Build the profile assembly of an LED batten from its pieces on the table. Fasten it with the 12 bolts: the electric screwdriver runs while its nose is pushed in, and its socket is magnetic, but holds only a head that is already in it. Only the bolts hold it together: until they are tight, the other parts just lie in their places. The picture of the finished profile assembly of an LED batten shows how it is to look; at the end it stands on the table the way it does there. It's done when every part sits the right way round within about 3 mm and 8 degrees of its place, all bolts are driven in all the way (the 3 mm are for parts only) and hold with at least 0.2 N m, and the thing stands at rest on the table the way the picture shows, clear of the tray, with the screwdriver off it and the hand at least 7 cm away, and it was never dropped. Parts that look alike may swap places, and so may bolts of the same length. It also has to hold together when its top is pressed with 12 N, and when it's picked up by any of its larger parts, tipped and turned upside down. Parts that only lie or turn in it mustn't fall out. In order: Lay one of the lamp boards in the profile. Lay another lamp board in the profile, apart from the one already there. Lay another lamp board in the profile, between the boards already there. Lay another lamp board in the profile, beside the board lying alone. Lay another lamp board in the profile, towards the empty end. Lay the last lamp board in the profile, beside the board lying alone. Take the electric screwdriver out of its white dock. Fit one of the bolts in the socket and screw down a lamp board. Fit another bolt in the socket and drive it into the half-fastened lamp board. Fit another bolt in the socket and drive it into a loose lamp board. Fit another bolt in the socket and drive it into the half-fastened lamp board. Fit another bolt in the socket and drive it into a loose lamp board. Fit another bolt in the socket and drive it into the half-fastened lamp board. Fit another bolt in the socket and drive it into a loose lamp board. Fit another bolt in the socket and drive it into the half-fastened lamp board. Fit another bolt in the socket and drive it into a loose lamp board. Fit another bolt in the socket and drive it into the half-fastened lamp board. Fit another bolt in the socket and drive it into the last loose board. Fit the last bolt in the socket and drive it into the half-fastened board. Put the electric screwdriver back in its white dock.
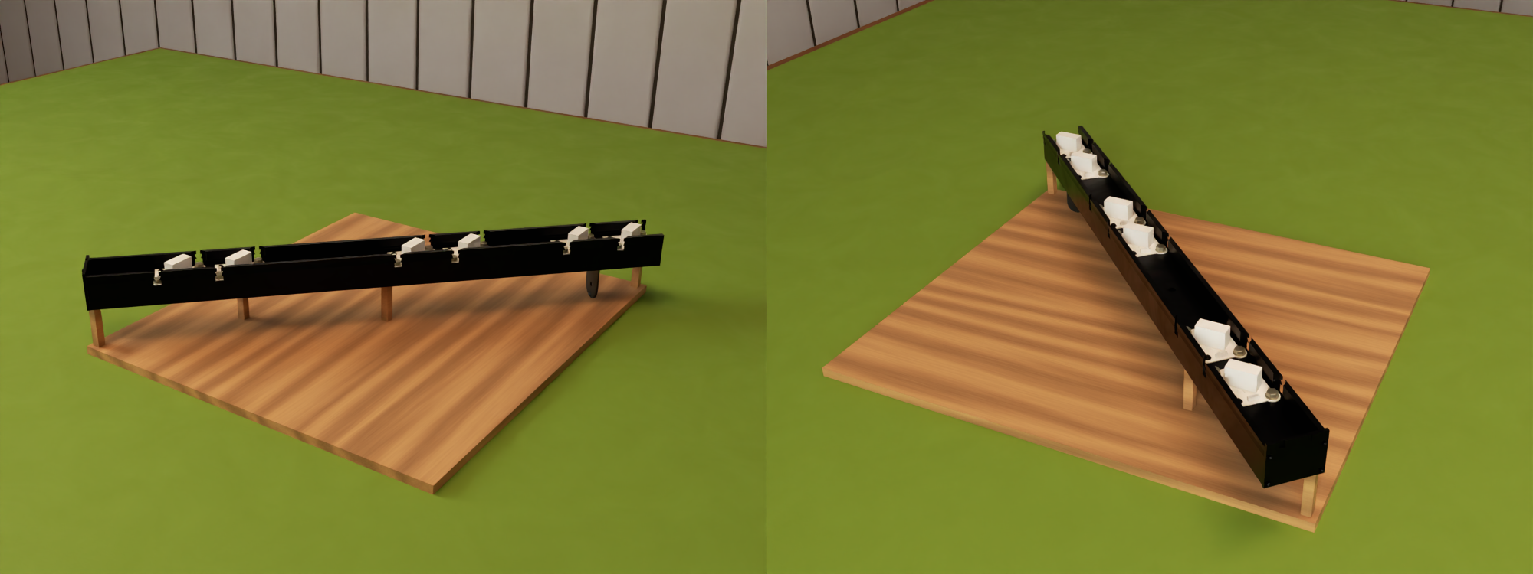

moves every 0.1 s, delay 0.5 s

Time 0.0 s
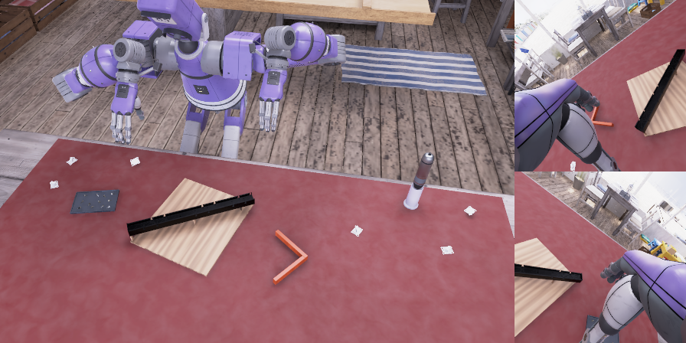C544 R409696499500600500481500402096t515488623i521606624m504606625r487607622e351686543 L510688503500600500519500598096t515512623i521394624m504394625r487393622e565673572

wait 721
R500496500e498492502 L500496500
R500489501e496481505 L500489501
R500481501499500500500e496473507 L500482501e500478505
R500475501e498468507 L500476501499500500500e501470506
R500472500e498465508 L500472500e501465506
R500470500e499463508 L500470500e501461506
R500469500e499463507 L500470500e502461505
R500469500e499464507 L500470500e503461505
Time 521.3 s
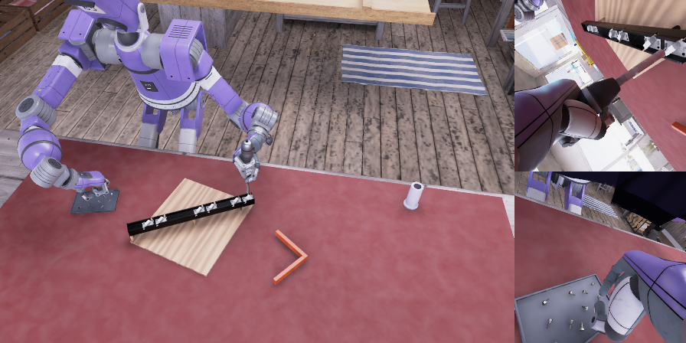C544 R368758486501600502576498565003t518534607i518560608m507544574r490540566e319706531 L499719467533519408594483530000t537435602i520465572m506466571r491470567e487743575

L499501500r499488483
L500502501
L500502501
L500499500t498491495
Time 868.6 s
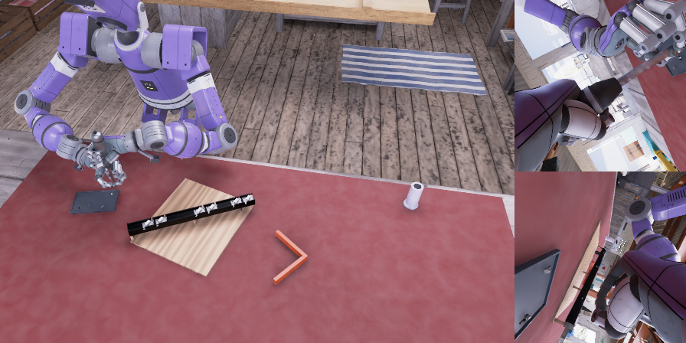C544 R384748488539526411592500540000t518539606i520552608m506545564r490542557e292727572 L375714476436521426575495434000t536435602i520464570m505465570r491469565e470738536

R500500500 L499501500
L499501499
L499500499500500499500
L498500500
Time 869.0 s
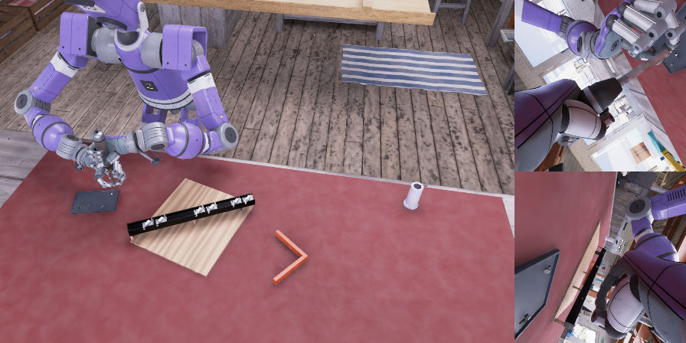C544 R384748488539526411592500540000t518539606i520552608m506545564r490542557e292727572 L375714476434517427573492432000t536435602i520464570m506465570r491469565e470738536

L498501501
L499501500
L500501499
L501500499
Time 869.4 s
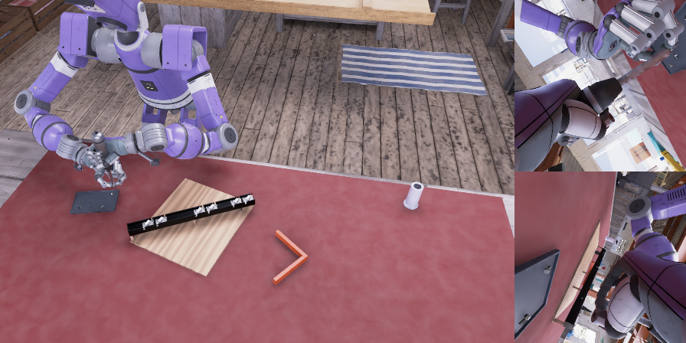C544 R384748488539526411592500540000t518539606i520552608m506545564r490542557e292727572 L374715476434517427573492432000t536435602i520464570m506465570r491469565e469738537

L502500501
L502500502t497493496
L501500502m500493485
L500500502
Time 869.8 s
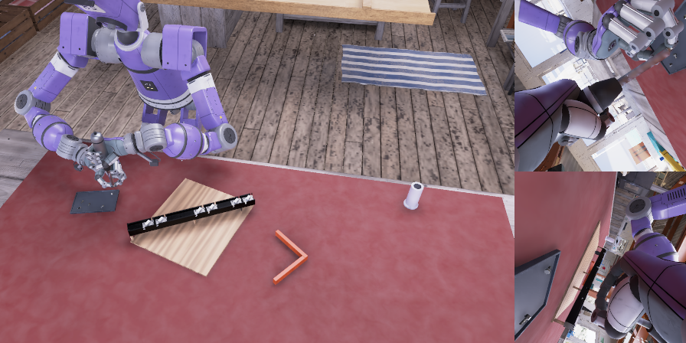C544 R384748488539526411592500540000t518539606i520552608m506545564r490542557e292727572 L374715476434517427573491432000t536435602i520464570m506465570r491469565e469738536

L499500501i503492485
L498500500
L498499499
L499499499
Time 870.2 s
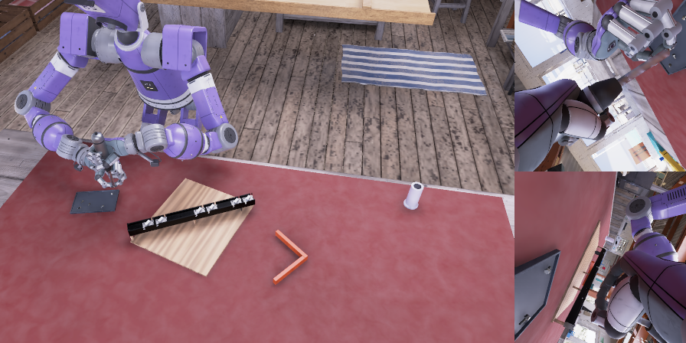C544 R384748488539526411592500540000t519540606i520552608m506545564r490542557e292727572 L374716476434517427573491432000t536435602i520464570m506465570r491469565e470738537

L501500499
L502499500
Li502492485
L500497500t498493495
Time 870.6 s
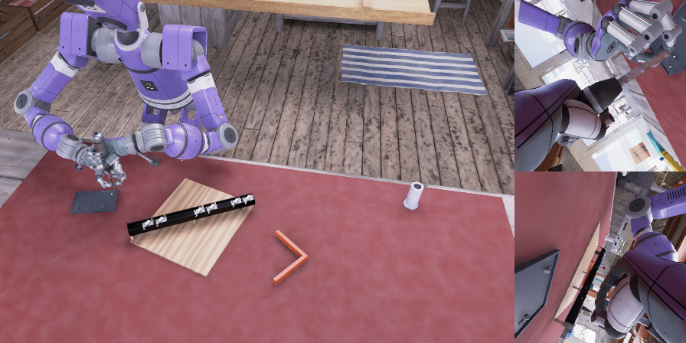C544 R384748488539525411592500540000t519539606i520552608m506545564r490542557e292727572 L374716476434517427573491432000t536435602i520464570m505465570r491469565e469739537

L500496500
L500494500
L500494500
Ri500496498 L500494500
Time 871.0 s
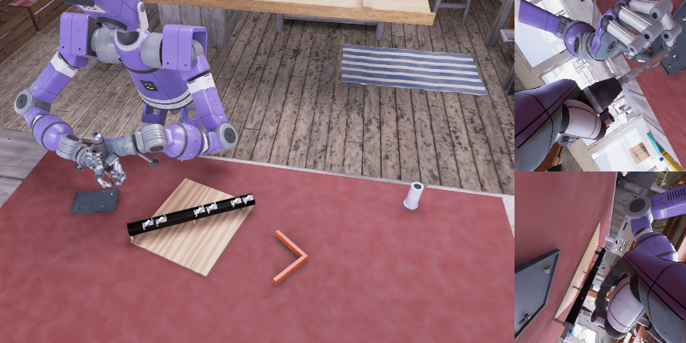C544 R384748488539526411592500540000t518539606i520552608m506545564r490542557e292727572 L374716476434517427573492432000t536435602i520464570m505465570r491469565e469738537

Rt500503499i500496498 L501493500
R500500500 L501494500
Lt498494497
Rt500504498 L500499500
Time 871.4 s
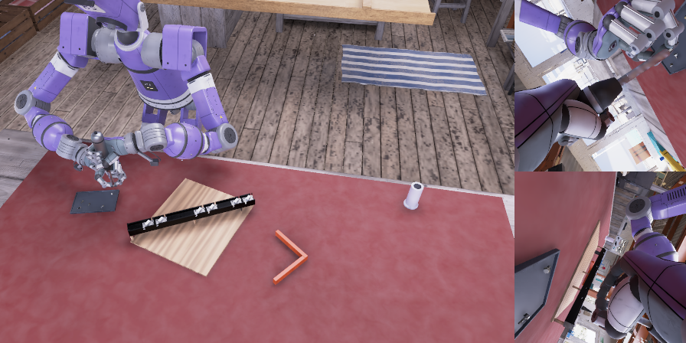C544 R384748488539526411592500540000t518540606i520552608m506545564r490542557e292727572 L374715476434517427573492432000t537434601i520464570m505465570r491469565e469738536

hold
Lt497494496i501492486
hold
hold
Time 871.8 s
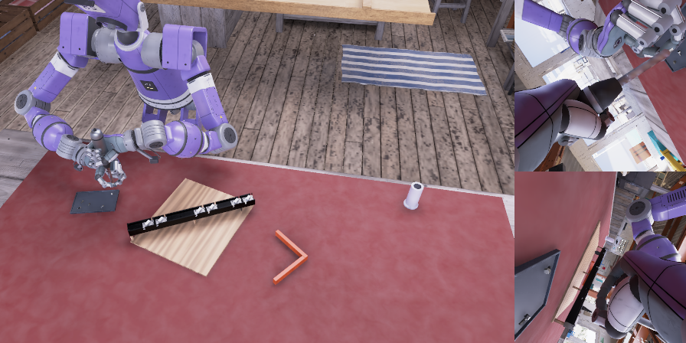C544 R384748488539526411592500540000t518540606i519551608m506545564r490542557e292727572 L374712476434517427573491432000t537434601i520464570m505465570r491469565e469737535

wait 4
Lt497494497
hold
hold
hold
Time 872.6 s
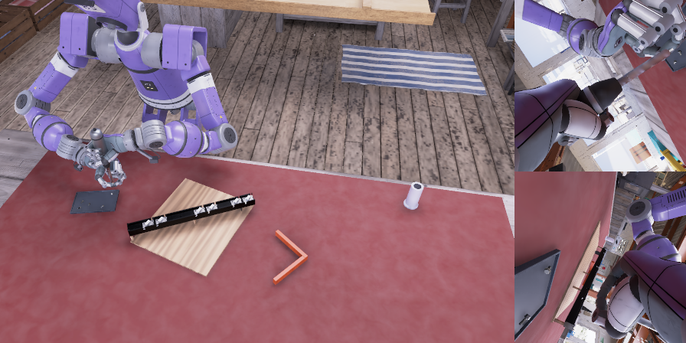C544 R384748488539526411592500540000t518540606i519551608m506545564r490542557e292727572 L374712476434517427573491432000t536434601i519464570m505465570r491469565e469737535

Lt498494497
Li502492486
hold
hold
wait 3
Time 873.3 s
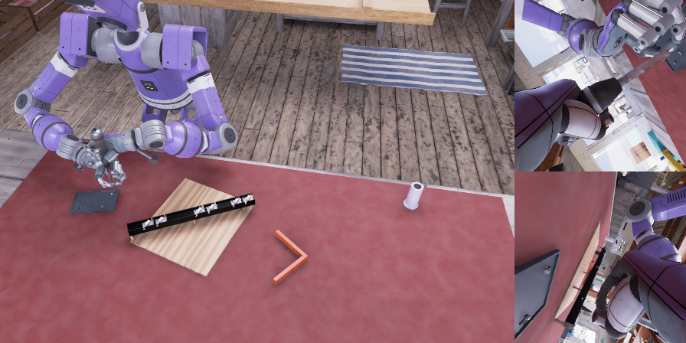C544 R384748488539526411592500540000t518540606i519551608m506545564r490542557e292727572 L374712476434517427573491432000t536435602i519464570m505465570r491469565e469737535

Lt498494496
hold
Lm501493486
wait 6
Lt498494496m500493486
hold
hold
hold
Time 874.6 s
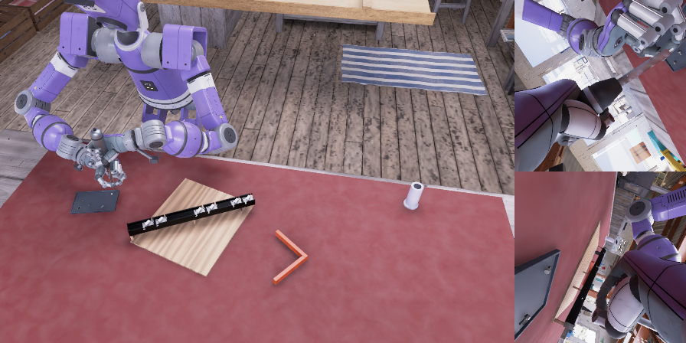C544 R384748488539526411592500540000t518540606i519551608m506545564r490542557e292727572 L374712476434517427573491432000t536435602i520464570m506465570r491469565e469737535

hold
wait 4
Li502492485
hold
hold
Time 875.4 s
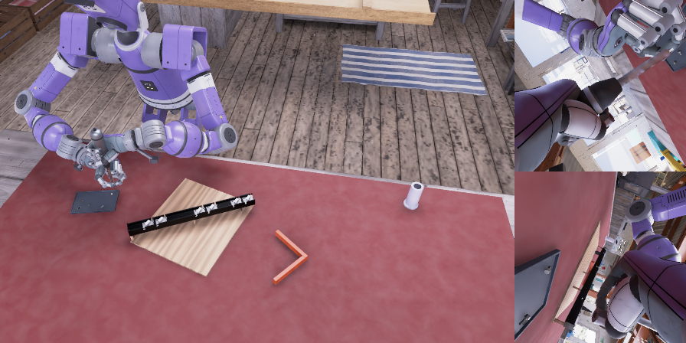C544 R384748488539526411592500540000t518540606i519551608m506545564r490542557e292727572 L374712476434517427573491432000t536435602i520464570m505465570r491469565e469737535

hold
hold
hold
hold
Lt497494497
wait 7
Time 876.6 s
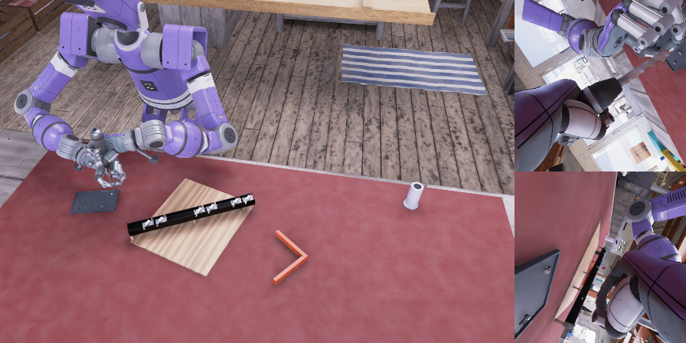C544 R384748488539526411592500540000t518540606i519551608m506545564r490542557e292727572 L374712476434517427573491432000t536435602i520464570m505465570r491469565e469737535

Lm500493485
hold
hold
hold
hold
Lt498494496i502492486
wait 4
Lm501493485
hold
hold
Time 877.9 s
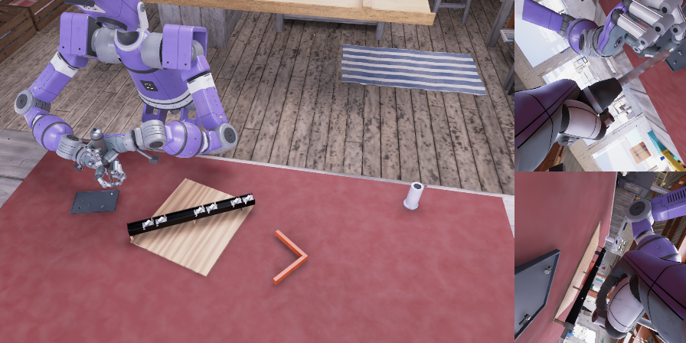C544 R384748488539526411592500540000t518540606i519551608m506545564r490542557e292727572 L374712476434517427573491432000t536435602i520464570m505465570r491469565e469737535

hold
hold
hold
hold
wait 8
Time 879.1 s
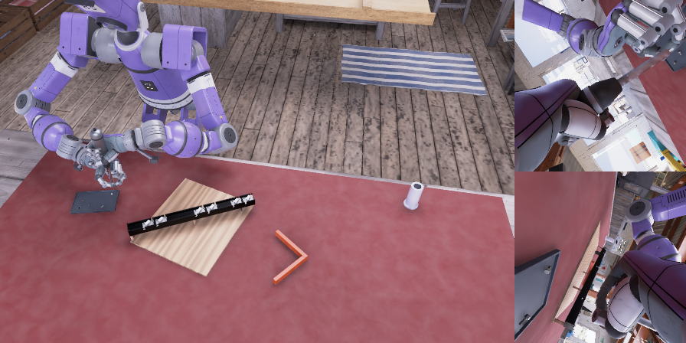C544 R384748488539526411592500540000t518540606i519551608m506545564r490542557e292727572 L374712476434517427573491432000t536435602i520464570m506465570r491469565e469737535

hold
hold
hold
Lm500493486
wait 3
Lt498494497
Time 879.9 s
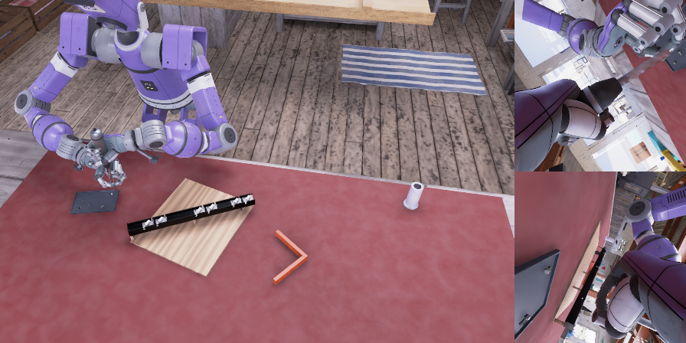C544 R384748488539526411592500540000t518540606i519551608m506545564r490542557e292727572 L374712476434517427573491432000t536435602i520464570m506465570r491469565e469737535

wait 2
Rt501503498i501497497m500500501r500500501 L500495500
Rt500499499i500502498m500500502r500499504 L501489500
R497500502t500495500i499507499m500499507r500499505 L511488498501498499500e504497498
R492500506t500494501i499509501m500499509r500499506 L526491495501494499500
R485500509503496502500t500495501i499507501r500499505 L538496493500491499500
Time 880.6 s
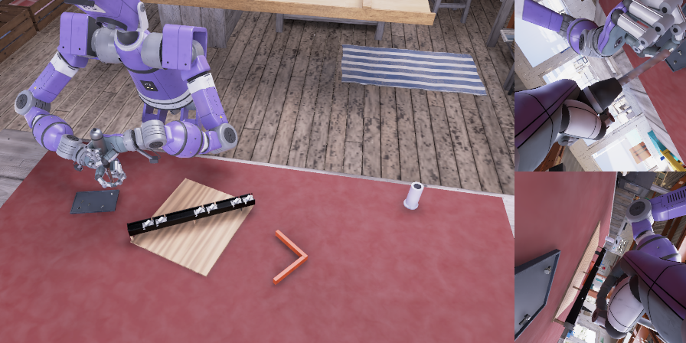C544 R384748488539526411592500540000t518540606i519551608m506545564r490542557e292727572 L374712476434517427573491432000t536435602i520464570m505465570r491469565e469737535

R478500509508489505500e487486502 L545500491500490499500
R477498505511483507500 L547503490500489499500t497494496
R479496499513479510500 L548504490500489498500
R482496496514477512500 L548504490501489498500
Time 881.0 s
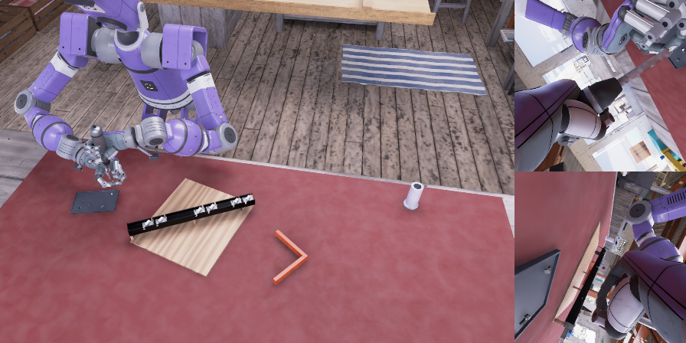C544 R383748488539526411592500540000t518539605i519553607m506544567r490541561e292727573 L376709475435517426574491433000t537435602i520464570m505465570r491469565e470736534

R483496494514477514500 L549504489501488499500
R484496493512477515500 L549504489500488499500e518497525
R484496493511477516500 L549504491500489498500
R484496494510477517500 L551504491501489498500
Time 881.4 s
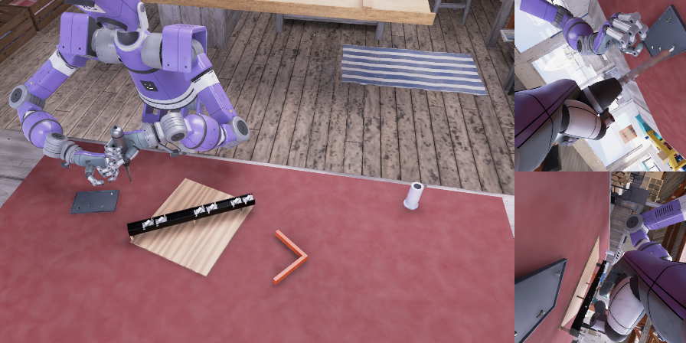C544 R375749492549537421585501553003t518534606i518560608m506544574r490540566e288722574 L395708471447517417583490445000t536435602i520464570m505465570r491469565e482735542

R485497494508477519500 L551505489501488499500
R487499494506477520500t500498500i500501500e529474461 L547507489501489499500
R489501495505477520500 L539508491501492499500
R491503496503477520500t500499500 L529509494500495499500
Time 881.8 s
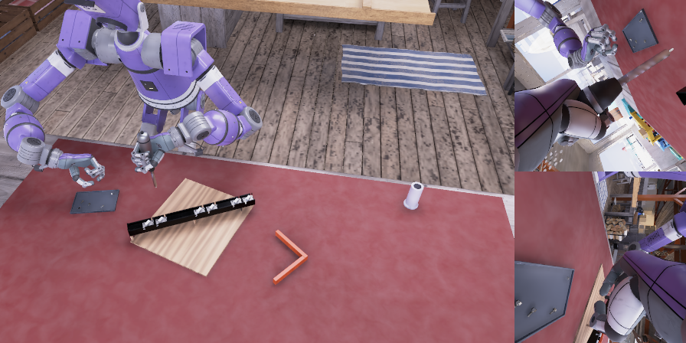C544 R368748491562560450561503579003t518534606i518560608m506544574r490540566e291714558 L417710467462518409591489460000t536435602i520464570m505465570r491469565e492732552

R492507496501477520500 L524511495r498489488
R494510497499477520500e531485479 L520511497501498500500
R496512498498477521500e527482482 L514508498
R496513499496478520500e523481486 L507505499
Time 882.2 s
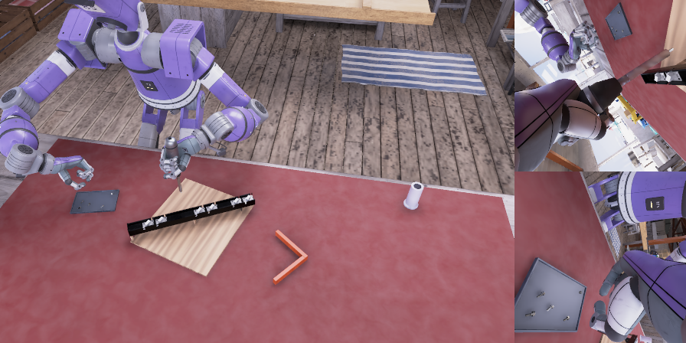C544 R361748489556580479529504596003t518534606i518560608m506544574r490540566e302704541 L439713462477518404596488475000t536435602i520464570m505465570r491469565e497731561

R495513499494477519500e518483491
R495511499493479516500
R496509501494485512500
R497505501496491508500 Lm501493485
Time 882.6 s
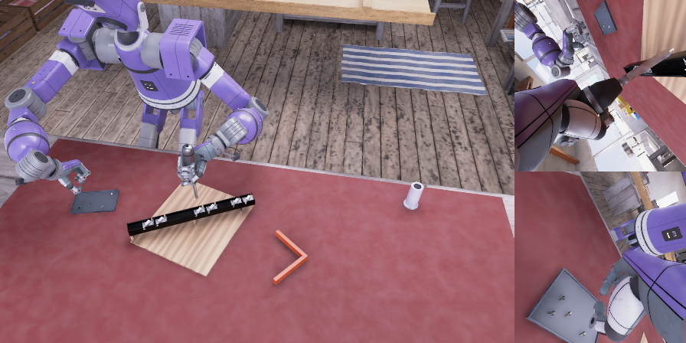C544 R357751489535594497493506600005t518533606i518561608m506544574r490540566e315697530 L451717460482518403597487480000t536435602i520464570m505465570r490469565e497732565

Lr499488488
hold
hold
hold
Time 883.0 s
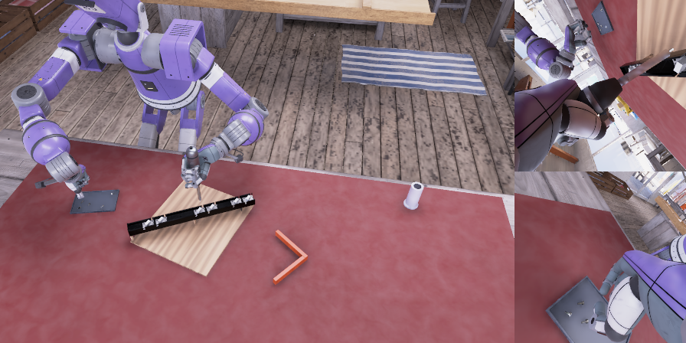C544 R354757488509600497460506591004t518533606i518561608m506544574r490540566e323691526 L453719459483518403597487480000t536435602i520464570m505465570r490469565e497732566

hold
Lt498494497r499488488
hold
hold
Lm500493485
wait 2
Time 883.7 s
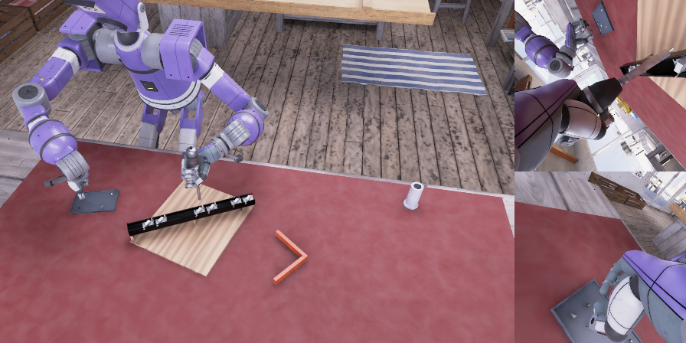C544 R353758488502600494452506588004t518533606i518561608m506544574r490540566e324690525 L453719459483518403597487480000t536435602i520464570m506465570r491469565e497732566

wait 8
L501500499t498494496
L502500496502500500500
L502500495503500501500
L502500495
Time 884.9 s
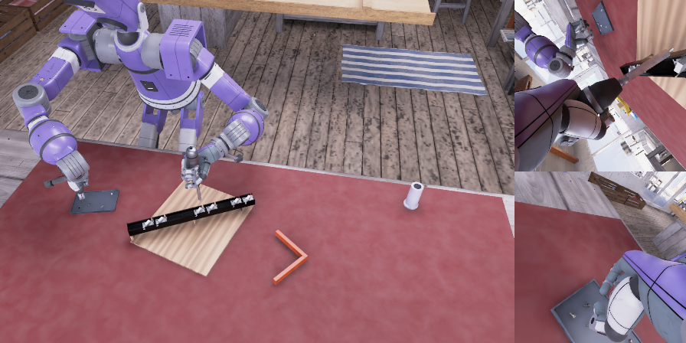C544 R353758488502600494452506588004t518533606i518561608m506544574r490540566e324690525 L453719459483518403597487480000t536435602i520464570m505465570r491469565e497732566

L503500495502500500500
L503500495502500500500
L502500495502500500500
L503501495502500500500
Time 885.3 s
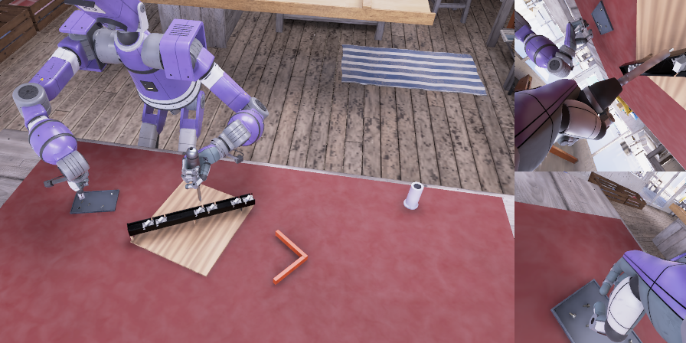C544 R353758488502600494452506588004t518533606i518561608m506544574r490540566e324690525 L453719458483519403597487480000t537435602i520464570m505465570r491469565e497732565

L503501496503500501500
L502500496
L502500496502500500500
L502500496502500500500
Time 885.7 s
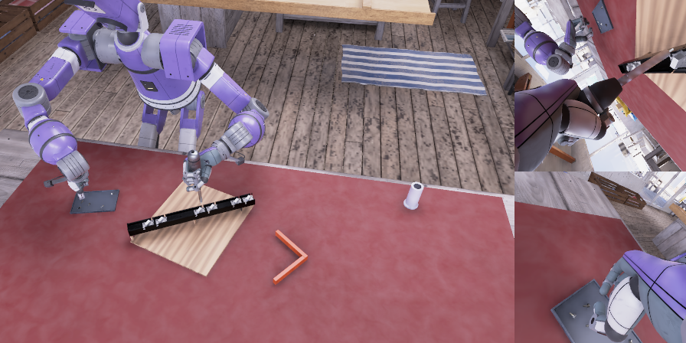C544 R353758488502600494452506588004t518533606i518561608m506544574r490540566e324690525 L454720456482521404597489480000t537435602i520464570m505465570r491469565e498731563

L502502496503500501500
L501503497
L500503498502500500500i501492485
L501504500
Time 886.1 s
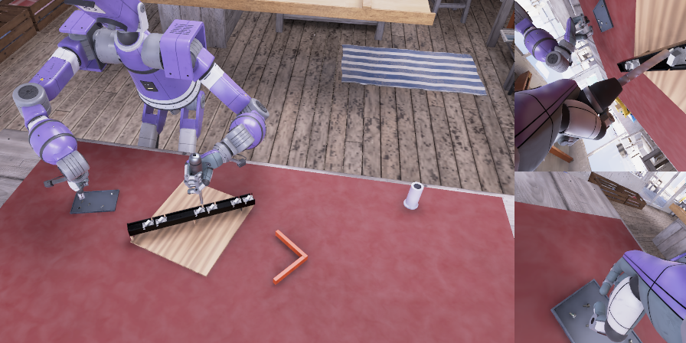C544 R353758488502600494452506588004t518533606i518561608m506544574r490540566e324690525 L455720454482523404597490479000t537435602i520464570m505465570r491469565e498730561

L501504500r500488488
L500504500t497494497
L500503500m501493486
hold
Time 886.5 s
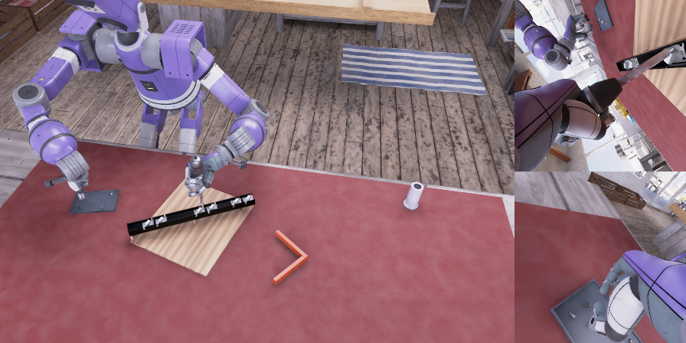C544 R353758488502600494452506588004t518533606i518561608m506544574r490540566e324690525 L456721452482525405597492479000t537435602i520464570m505465570r491469565e498730559

L500501501500500500500
L499501502499500499500r499488488
L498500504498500499500
L498499505497500499500
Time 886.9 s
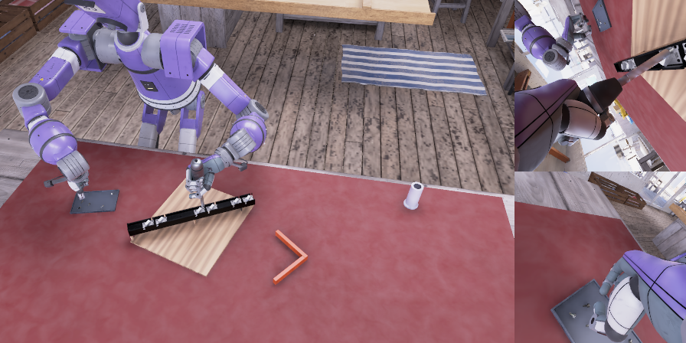C544 R353758488502600494452506588004t518533606i518561608m506544574r490540566e324690525 L456723452482526405597492479000t536435602i519464570m505465570r491469565e497730559

L499499506497500498500i502492486m500493486
L499499505497500498500r498489488
L499499504498500499500t498494496
L499500502499500500500
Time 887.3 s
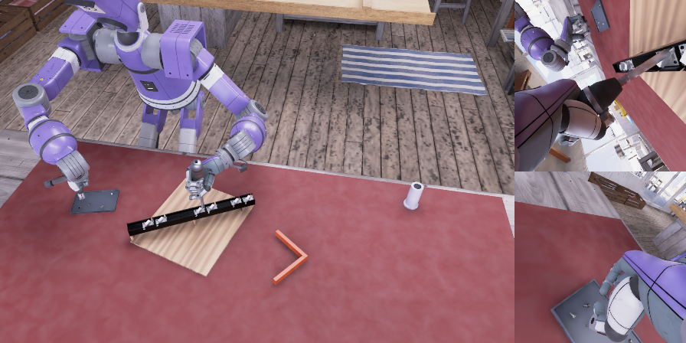C544 R353758488502600494452506588004t518533606i518561608m506544574r490540566e324690525 L456725452482525405597491479000t536435602i519464570m506465570r491469565e497731560

L499501501
L499502500
L500499500
hold
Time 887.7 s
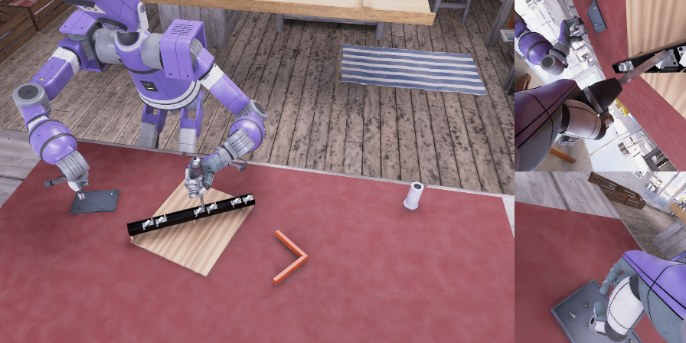C544 R353758488502600494452506588004t518533606i518561608m506544574r490540566e324690525 L455724454482520404597488480000t536435602i520464570m505465570r491469565e496733563

hold
hold
hold
hold
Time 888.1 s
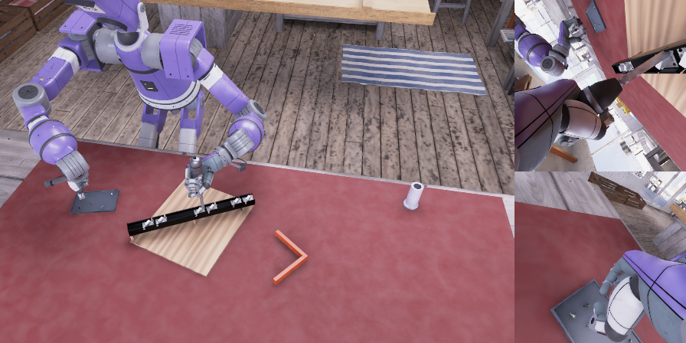C544 R353758489502600494452506588004t518533606i518561608m506544574r490540566e324690525 L455724455482518403597488480000t536435602i520464570m505465570r491469565e495734563

hold
Lr500488488
hold
hold
hold
hold
hold
hold
Lr499488488
hold
hold
Lr498489488
hold
hold
hold
hold
hold
hold
hold
Li502492486
hold
Lm501493485r499488488
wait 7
Lr499488488
hold
hold
hold
hold
hold
Lm500493485
hold
hold
hold
hold
